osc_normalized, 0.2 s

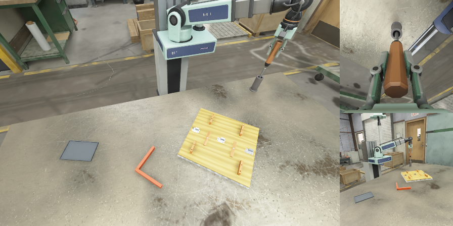R 452 374 252, 1 -1 -100, -78 -63 0, 27. Base. Camera 1029 -334 670, -61 16 -77, 26 96 -1

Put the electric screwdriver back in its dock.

[-0.001, -0.002, -0.135, 0.000, 0.000, 0.000, 0.80, 0.000, 0.000, 0.000]
